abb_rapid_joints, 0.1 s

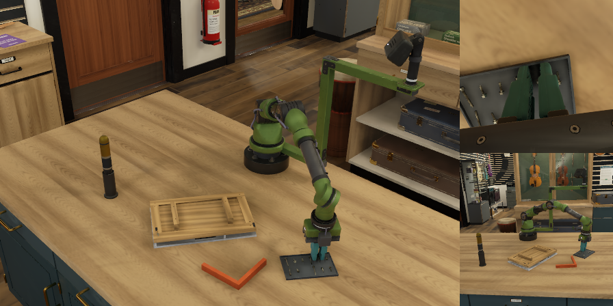R joints -54 61 7 54 -30 85 -15, 296 465 17, -8 -9 -99, -77 63 0, 12. Camera 1329 1145 1051, -61 -61 -50, -71 70 0
MoveAbsJ [-53.9,61.3,7.3,54.3,-30.4,84.9,-15.4], vmax, fine, tool0;
g_MoveTo 12.1;

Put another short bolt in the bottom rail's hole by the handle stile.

MoveAbsJ [-53.8,61.3,7.4,54.4,-30.4,84.7,-15.3], vmax, fine, tool0;
g_MoveTo 0.1;
